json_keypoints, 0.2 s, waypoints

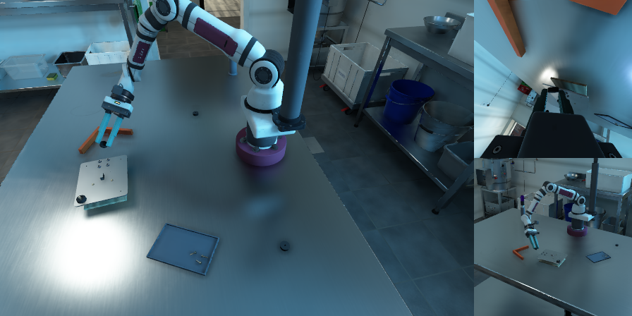R 500 -60 68, 44 68 -59, -90 29 -33, 22. Camera 218 646 588, -15 -72 -68, -98 20 0
{"arm": {"points": [447.3, -141.9, 138.6, 519.2, -66.6, 75.4, 481.6, -54.2, 61.4]}}

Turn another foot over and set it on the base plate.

{"arm": {"points": [460.9, -129.0, 135.1, 528.4, -51.6, 70.6, 496.8, -37.8, 63.6]}}
